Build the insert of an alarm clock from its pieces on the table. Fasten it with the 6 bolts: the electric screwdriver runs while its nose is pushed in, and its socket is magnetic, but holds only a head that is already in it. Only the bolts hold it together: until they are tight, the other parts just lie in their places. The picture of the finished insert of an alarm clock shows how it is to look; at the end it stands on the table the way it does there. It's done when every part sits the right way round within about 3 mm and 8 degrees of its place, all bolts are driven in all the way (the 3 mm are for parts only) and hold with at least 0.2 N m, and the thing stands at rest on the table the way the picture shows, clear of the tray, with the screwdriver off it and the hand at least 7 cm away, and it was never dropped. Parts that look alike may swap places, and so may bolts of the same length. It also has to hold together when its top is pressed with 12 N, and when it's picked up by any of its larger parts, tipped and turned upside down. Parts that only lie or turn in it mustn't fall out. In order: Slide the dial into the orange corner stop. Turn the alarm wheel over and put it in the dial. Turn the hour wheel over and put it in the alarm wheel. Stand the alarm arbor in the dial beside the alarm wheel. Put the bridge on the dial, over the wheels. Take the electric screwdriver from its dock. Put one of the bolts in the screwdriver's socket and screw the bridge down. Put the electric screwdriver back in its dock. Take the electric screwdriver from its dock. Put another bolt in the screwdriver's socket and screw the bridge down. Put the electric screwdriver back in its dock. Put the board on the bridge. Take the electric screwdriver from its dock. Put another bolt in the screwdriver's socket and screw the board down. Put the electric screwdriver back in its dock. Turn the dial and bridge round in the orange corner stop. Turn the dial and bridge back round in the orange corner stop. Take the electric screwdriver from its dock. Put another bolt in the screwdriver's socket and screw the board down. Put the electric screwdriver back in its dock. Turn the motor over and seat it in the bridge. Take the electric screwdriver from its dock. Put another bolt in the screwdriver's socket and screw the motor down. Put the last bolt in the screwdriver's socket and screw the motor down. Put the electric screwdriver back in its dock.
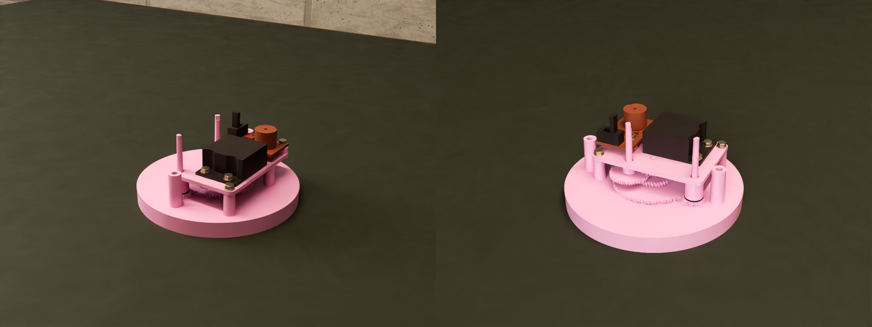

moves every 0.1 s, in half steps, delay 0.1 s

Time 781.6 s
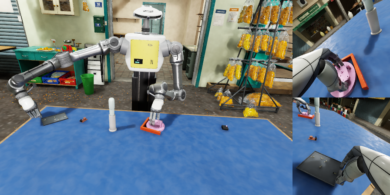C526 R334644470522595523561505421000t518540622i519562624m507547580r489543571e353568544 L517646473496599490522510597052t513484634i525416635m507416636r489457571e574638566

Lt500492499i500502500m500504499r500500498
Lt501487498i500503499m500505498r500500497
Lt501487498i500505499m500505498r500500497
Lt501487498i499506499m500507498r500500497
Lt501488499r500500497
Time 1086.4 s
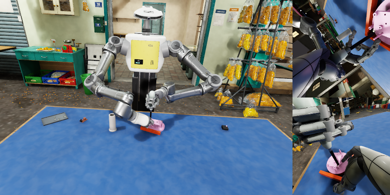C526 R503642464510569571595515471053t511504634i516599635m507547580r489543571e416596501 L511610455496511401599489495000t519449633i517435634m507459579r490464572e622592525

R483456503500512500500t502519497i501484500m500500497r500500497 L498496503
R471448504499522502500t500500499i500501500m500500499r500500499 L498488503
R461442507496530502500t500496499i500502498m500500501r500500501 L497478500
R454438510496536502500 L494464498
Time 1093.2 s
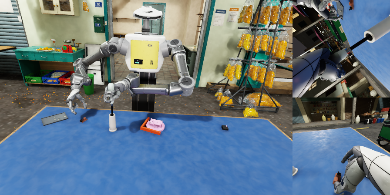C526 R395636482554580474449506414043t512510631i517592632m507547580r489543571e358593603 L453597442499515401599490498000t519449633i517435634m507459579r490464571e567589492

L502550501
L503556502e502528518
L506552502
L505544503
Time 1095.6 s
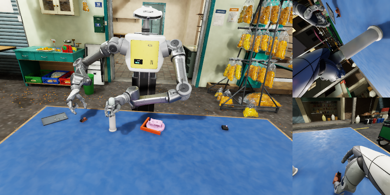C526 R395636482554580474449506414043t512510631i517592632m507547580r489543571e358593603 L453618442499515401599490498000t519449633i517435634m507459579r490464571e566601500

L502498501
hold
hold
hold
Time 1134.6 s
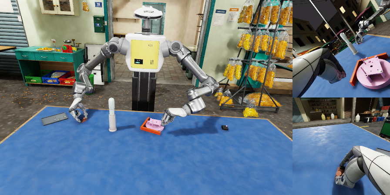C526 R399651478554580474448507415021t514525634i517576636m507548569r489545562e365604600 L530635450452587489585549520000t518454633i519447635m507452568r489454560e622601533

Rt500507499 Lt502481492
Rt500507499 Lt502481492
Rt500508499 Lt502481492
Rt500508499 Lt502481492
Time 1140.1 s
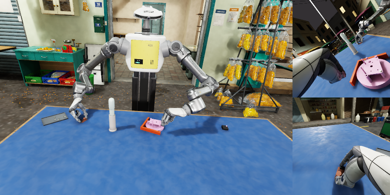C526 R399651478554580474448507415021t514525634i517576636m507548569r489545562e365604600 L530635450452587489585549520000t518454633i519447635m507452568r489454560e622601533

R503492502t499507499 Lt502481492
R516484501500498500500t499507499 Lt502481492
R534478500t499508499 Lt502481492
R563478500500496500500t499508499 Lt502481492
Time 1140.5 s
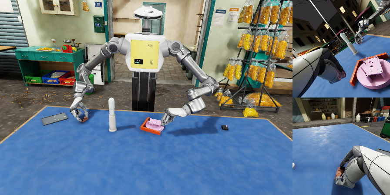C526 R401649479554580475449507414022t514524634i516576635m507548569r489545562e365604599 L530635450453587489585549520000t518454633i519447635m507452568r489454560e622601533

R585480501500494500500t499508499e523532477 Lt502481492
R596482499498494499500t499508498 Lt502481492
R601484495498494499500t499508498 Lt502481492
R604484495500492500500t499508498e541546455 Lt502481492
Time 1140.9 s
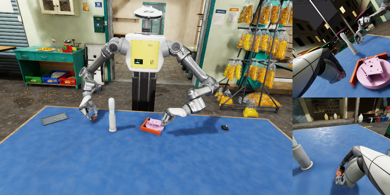C526 R419645478555580476452507412022t514525634i516576635m507548569r489545562e370611596 L530635450453587489585549520000t518454633i519447635m507452568r489454560e622601533

R604482495500492500500t499507499 Lt502481492
R604482497498494499500t498507499 Lt502481492
R604484502498494499500t498508499e555542456 Lt502481492
R605482503500494500500t499509499 Lt502481492
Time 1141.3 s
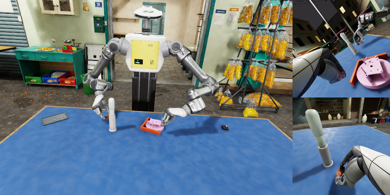C526 R442642477556580478456506410022t514524634i516576635m507548569r489545562e381622587 L530635450453587490585549520000t518454633i519447635m507452568r489454560e622601533

R604482502500494500500t498509498 Lt502481492
R602482501498492499500t498508498e563534449 Lt502481492
R600484499498492499500t498508498 Lt502481492
R600482499500494500500t498507499e569526446 Lt502481492
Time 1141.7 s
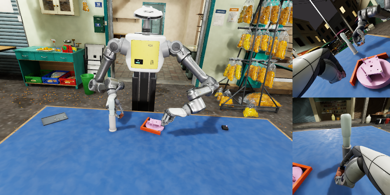C526 R464638477557580480461505408022t514525634i516576635m507548569r489545562e394630577 L530636450452587489585549520000t518454633i519447635m507452568r489454560e622601533

R603478499500494500500t498508499 Lt502481492
R607480501497492500500t498508499 Lt502481492
R607484501497492500500t498509498e576514451 Lt502481492
R603486496500494500500t498508498 L499498502t502481492
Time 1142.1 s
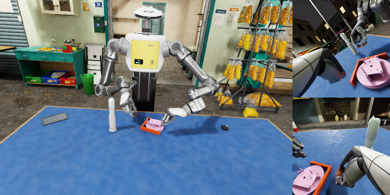C526 R487635477557580482465504406022t514524634i516576635m507548569r489545562e411636566 L530636450452587489585549520000t518454633i519447635m507452568r489454560e622601533

R595486493500494500500t498508498e568502448 Lt502481492
R588490496498494499500t498507499e541492438 Lt502481492
R576496499498496499500t498508499e516484435 Lt502481492
R549504503t498508499e503484451 Lt502481492
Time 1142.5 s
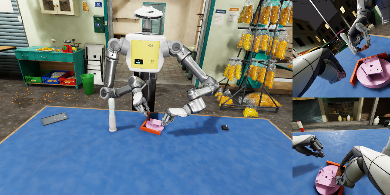C526 R508633476557580484468504405022t514524634i516576635m507548569r489545562e425636555 L530636450452587489585549520000t518454633i519447635m507452568r489454560e622601533

R525510503501496498500t498509498 Lt502481492
R508510503t498508498e494496491 Lt502481492
R500506503t498508498 Lt502481492
Rt498507498 Lt502481492
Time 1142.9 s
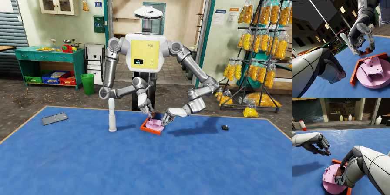C526 R514635476558580485470504405022t514525634i516576635m507548569r489545562e425634548 L530635450452587489585549520000t518454633i519447635m507452568r489454560e622601533

Rt498508499 Lt502481492
Rt498508499 Lt502481492
Rt498508499 Lt502481492
Rt497508498 Lt502481492
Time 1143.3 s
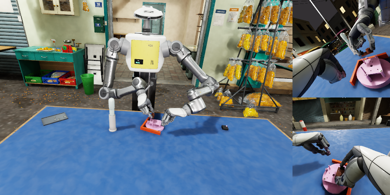C526 R514635476558580485470504405022t514524634i516576635m507548569r489545562e425634548 L530636450452587489585549520000t518454633i519447635m507452568r489454560e622601533

Rt497508498 Lt502481492
R497498500499502502500t497508498 Lt502481492
Rt497508498 Lt502481492
Rt497508499 Lt502481492
Rt497508499 Lt502481492
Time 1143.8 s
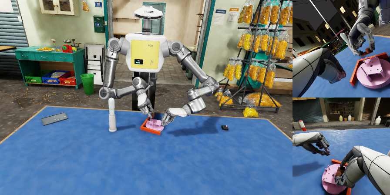C526 R513635476557580485469504405022t514524634i516576635m507548569r489545562e425634548 L530636450452587489585549520000t518454633i519447635m507452568r489454560e622601533

Rt497508499 Lt502481492
Rt497508498 Lt502481492
Rt497508498 Lt502481492
Rt497508498 Lt502481492
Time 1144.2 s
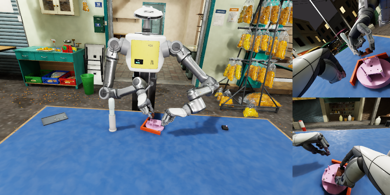C526 R514635476557580485469504405022t514524634i516576635m507548569r489545562e425634548 L530636450452587489585549520000t518454633i519447635m507452568r489454560e622601533

Rt497508498 Lt502481492
Rt497508498 Lt502481492
Rt497508499 Lt502481492
Rt497508499 Lt502481492
Rt497508499 Lt502481492
Rt497508498 Lt502481492
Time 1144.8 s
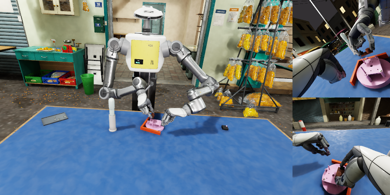C526 R514635476557580485469504405022t514524634i516576635m507548569r489545562e425634548 L530636450452587489585549520000t518454633i519447635m507452568r489454560e622601533

Rt497508498 Lt502481492
Rt497508498 Lt502481492
Rt497508498 Lt502481492
Rt497508498 Lt502481492
Rt497508499 Lt502481492
Rt497508499 Lt502481492
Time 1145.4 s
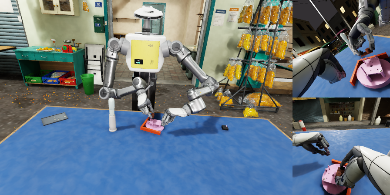C526 R514635476557580485469504405022t514524634i516576635m507548569r489545562e425634548 L530636450452587489585549520000t518454633i519447635m507452568r489454560e622601533

Rt497508499 Lt502481492
Rt497508498 Lt502481492
Rt497508498 Lt502481492
Rt497508498 Lt502481492
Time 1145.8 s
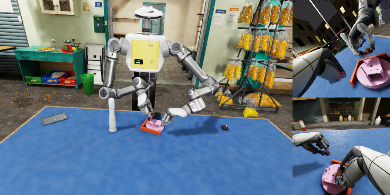C526 R514635476557580485469504405022t514524634i516576635m507548569r489545562e425634548 L530636450452587489585549520000t518454633i519447635m507452568r489454560e622601533

Rt497508498 Lt502481492
Rt497508499 Lt502481492
Rt497508499 Lt502481492
Rt497508499 Lt502481492
Rt497508498 Lt502481492
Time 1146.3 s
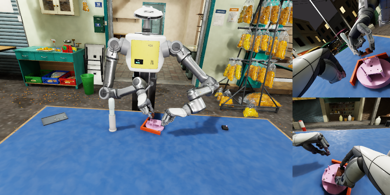C526 R514635476557580485469504405022t514524634i516576635m507548569r489545562e425634548 L530636450452587489585549520000t518454633i519447635m507452568r489454560e622601533

Rt497508498 Lt502481492
Rt497508498 Lt502481492
Rt497508498 Lt502481492
Rt497508498 Lt502481492
Rt497508499 Lt502481492
Rt497508499 Lt502481492
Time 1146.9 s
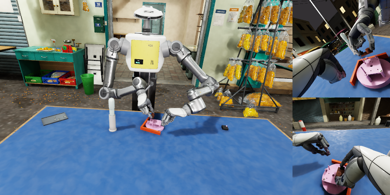C526 R514635476557580485469504405022t514524634i516576635m507548569r489545562e425634548 L530636450452587489585549520000t518454633i519447635m507452568r489454560e622601533

Rt497508499 Lt502481492
Rt497508498 Lt502481492
Rt497508498 Lt502481492
Rt497508498 Lt502481492
Rt497508498 Lt502481492
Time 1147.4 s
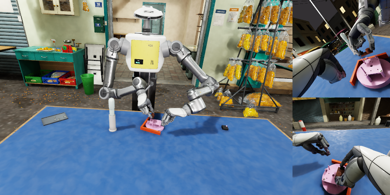C526 R514635476557580485469504405022t514524634i516576635m507548569r489545562e425634548 L530636450452587489585549520000t518454633i519447635m507452568r489454560e622601533

Rt497508499 Lt502481492
Rt497508499 Lt502481492
Rt497508499 Lt502481492
Rt497508498 Lt502481492
Rt497508498 Lt502481492
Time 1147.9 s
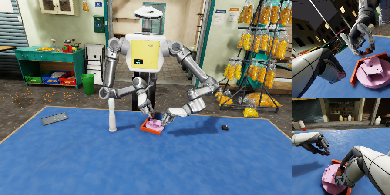C526 R514635476557580485469504405022t514524634i516576635m507548569r489545562e425634548 L530636450452587489585549520000t518454633i519447635m507452568r489454560e622601533

Rt497508498 Lt502481492
Rt497508498 Lt502481492
Rt497508498 Lt502481492
R498500503t497508499 Lt502481492
R498502503t497508499 Lt502481492
R496506502497500500500t497508499 Lt502481492
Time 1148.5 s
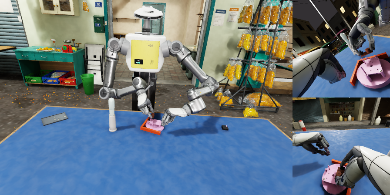C526 R514635476557580485469504405022t514524634i516576635m507548569r489545562e425634548 L530636450452587489585549520000t518454633i519447635m507452568r489454560e622601533

R495514504t497508498 Lt502481492
R497518505t497508498 Lt502481492
R498520503499500502500t497508498 Lt502481492
R497520500t497508498e492500501 Lt502481492
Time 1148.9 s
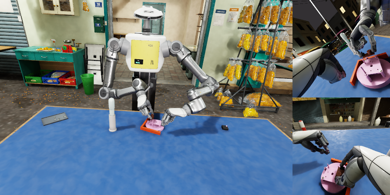C526 R513638476557580484470502405022t514524634i516576635m507548569r489545562e424635550 L530636450452587489585549520000t518454633i519447635m507452568r489454560e622601533

R498516499t497508499 Lt502481492
R498508499t497508499 Lt502481492
R499504502t497508499 Lt502481492
Rt497508498 Lt502481492
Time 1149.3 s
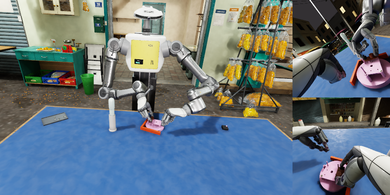C526 R513642476556581483469502405022t514524634i516576635m507548569r489545562e423635551 L530636450452587489585549520000t518454633i519447635m507452568r489454560e622601533

Rt497508498 Lt502481492
Rt497508498 Lt502481492
Rt497508498 Lt502481492
Rt497508498 Lt502481492
Rt497508499 Lt502481492
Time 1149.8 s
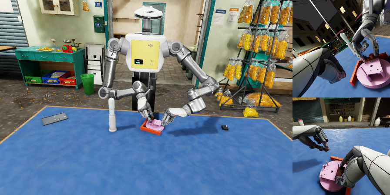C526 R513642476556581483469502405022t514524634i516576635m507548569r489545562e423635551 L530636450452587489585549520000t518454633i519447635m507452568r489454560e622601533

Rt497508499 Lt502481492
Rt497508499 Lt502481492
Rt497508498 Lt502481492
Rt497508498 Lt502481492
Rt497508498 Lt502481492
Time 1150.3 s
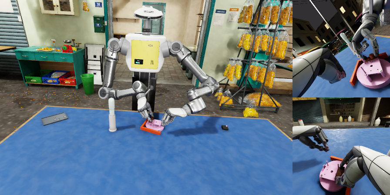C526 R513642476557581483469502405022t514524634i516576635m507548569r489545562e423635551 L530636450452587489585549520000t518454633i519447635m507452568r489454560e622601533

Rt497508498 Lt502481492
Rt497508498 Lt502481492
Rt497508499 Lt502481492
Rt497508499 Lt502481492
Rt497508499 Lt502481492
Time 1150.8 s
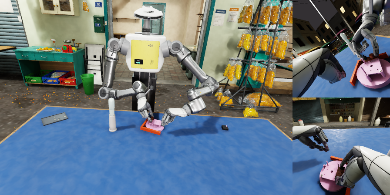C526 R513642476556581483469502405022t514524634i516576635m507548569r489545562e423635551 L530636450452587489585549520000t518454633i519447635m507452568r489454560e622601533

Rt497508498 Lt502481492
Rt497508498 Lt502481492
Rt497508498 Lt502481492
Rt497508498 Lt502481492
Rt497508499 Lt502481492
Rt497508499 Lt502481492
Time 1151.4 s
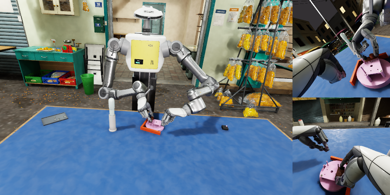C526 R513642476556581483469502405022t514524634i516576635m507548569r489545562e423635551 L530636450452587489585549520000t518454633i519447635m507452568r489454560e622601533

Rt497508499 Lt502481492
Rt497508498 Lt502481492
Rt497508498 Lt502481492
Rt497508498 Lt502481492
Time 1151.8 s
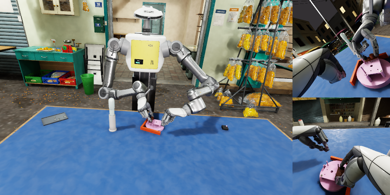C526 R513642476556581483469502405022t514524634i516576635m507548569r489545562e423635551 L530636450452587489585549520000t518454633i519447635m507452568r489454560e622601533

Rt497508498 Lt502481492
Rt497508498 Lt502481492
Rt497508499 Lt502481492
Rt497508499 Lt502481492
Rt497508499 Lt502481492
Rt497508498 Lt502481492
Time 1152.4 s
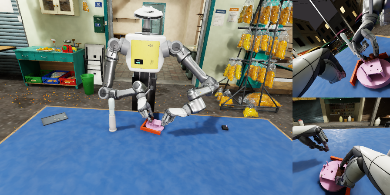C526 R513642476556581483469502405022t514524634i516576635m507548569r489545562e423635551 L530636450452587489585549520000t518454633i519447635m507452568r489454560e622601533

Rt497508498 Lt502481492
Rt497508498 Lt502481492
Rt497508498 Lt502481492
Rt497508499 Lt502481492
Rt497508499 Lt502481492
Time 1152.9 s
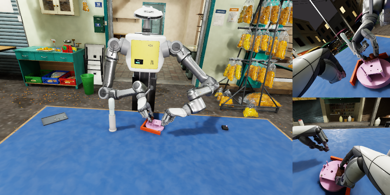C526 R513642476556581483469502405022t514524634i516576635m507548569r489545562e423635551 L530636450452587489585549520000t518454633i519447635m507452568r489454560e622601533

Rt497508499 Lt502481492
Rt497508498 Lt502481492
Rt497508498 Lt502481492
Rt497508498 Lt502481492
Rt497508498 Lt502481492
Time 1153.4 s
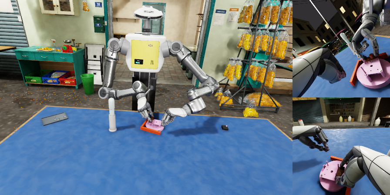C526 R513642476556581483469502405022t514524634i516576635m507548569r489545562e423635551 L530636450452587489585549520000t518454633i519447635m507452568r489454560e622601533

R499500502501500498500t497508498 Lt502481492
R497502500t497508499 Lt502481492
Rt497508499 Lt502481492
Rt497508499 Lt502481492
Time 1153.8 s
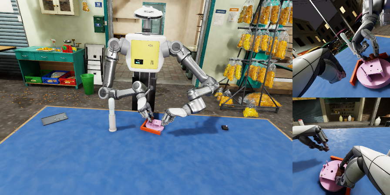C526 R513642476557581484469503405022t514524634i516576635m507548569r489545562e423635551 L530636450452587489585549520000t518454633i519447635m507452568r489454560e622601533

Rt497508498 Lt502481492
Rt497508498 Lt502481492
Rt497508498 Lt502481492
Rt497508498 Lt502481492
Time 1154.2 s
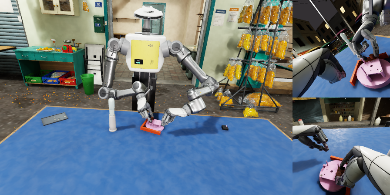C526 R513642476557581484469503405022t514524634i516576635m507548569r489545562e423635551 L530636450452587489585549520000t518454633i519447635m507452568r489454560e622601533

Rt497508499 Lt502481492
Rt497508499 Lt502481492
Rt497508499 Lt502481492
Rt497508498 Lt502481492
Rt497508498 Lt502481492
Rt497508498 Lt502481492
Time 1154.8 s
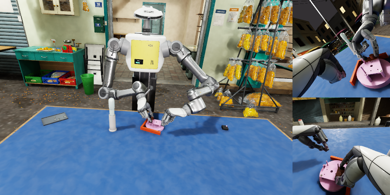C526 R513642476557581484469503405022t514524634i516576635m507548569r489545562e423635551 L530636450452587489585549520000t518454633i519447635m507452568r489454560e622601533

Rt497508498 Lt502481492
Rt497508498 Lt502481492
Rt497508499 Lt502481492
Rt497508499 Lt502481492
Rt497508499 Lt502481492
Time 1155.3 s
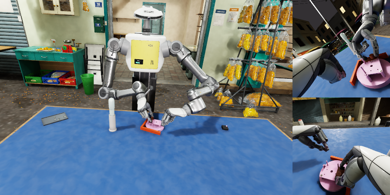C526 R513642476557581484469503405022t514524634i516576635m507548569r489545562e423635551 L530636450452587489585549520000t518454633i519447635m507452568r489454560e622601533

Rt497508498 Lt502481492
Rt497508498 Lt502481492
Rt497508498 Lt502481492
Rt497508498 Lt502481492
Rt497508498 Lt502481492
Rt497508499 Lt502481492
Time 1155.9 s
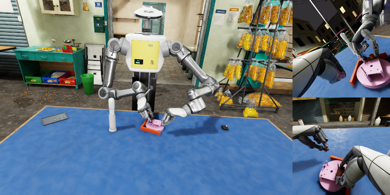C526 R513642476557581484469503405022t514524634i516576635m507548569r489545562e423635551 L530636450452587489585549520000t518454633i519447635m507452568r489454560e622601533

Rt497508499 Lt502481492
Rt497508499 Lt502481492
Rt497508498 Lt502481492
Rt497508498 Lt502481492
Rt497508498 Lt502481492
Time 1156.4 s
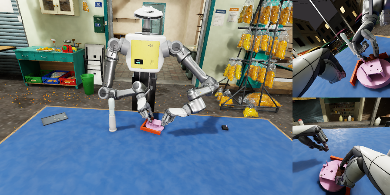C526 R513642476557581484469503405022t514524634i516576635m507548569r489545562e423635551 L530636450452587489585549520000t518454633i519447635m507452568r489454560e622601533

Rt497508498 Lt502481492
Rt497508499 Lt502481492
Rt497508499 Lt502481492
Rt497508499 Lt502481492
Rt497508498 Lt502481492
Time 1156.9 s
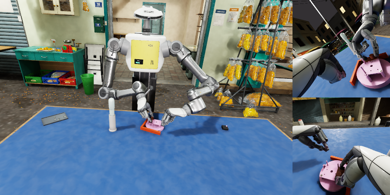C526 R513642476557581484469503405022t514524634i516576635m507548569r489545562e423635551 L530636450452587489585549520000t518454633i519447635m507452568r489454560e622601533

Rt497508498 Lt502481492
Rt497508498 Lt502481492
Rt497508498 Lt502481492
Rt497508498 Lt502481492
Rt497508499 Lt502481492
Rt497508499 Lt502481492
